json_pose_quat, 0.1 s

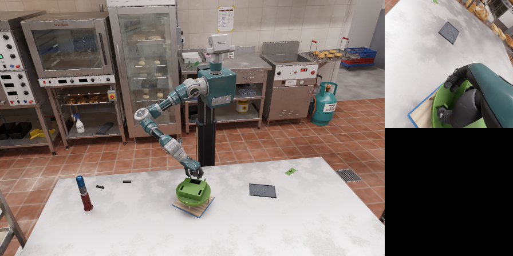R 411 -296 114, 1 0 -100, 50 87 1, 39, tips 15 21 124, 23 75 125, 6 75 125, -10 41 64, -21 39 58. Base. Camera 1469 -675 1069, -82 29 -50, 35 94 -2
{"arm": {"position": [0.411, -0.296, 0.114], "rotation": [0.003, 0.259, 0.966, 0.002], "gripper": 0.039, "thumb": [0.015, 0.021, 0.124], "index": [0.023, 0.075, 0.125], "middle": [0.006, 0.075, 0.125], "ring": [-0.010, 0.041, 0.064], "little": [-0.021, 0.039, 0.058]}, "base": [0.000, 0.000, 0.000]}

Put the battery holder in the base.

{"arm": {"rotation": [0.003, 0.260, 0.966, 0.002], "gripper": 0.045, "thumb": [0.015, 0.017, 0.124], "index": [0.023, 0.077, 0.125], "middle": [0.006, 0.077, 0.125], "ring": [-0.010, 0.041, 0.065], "little": [-0.021, 0.039, 0.059]}}
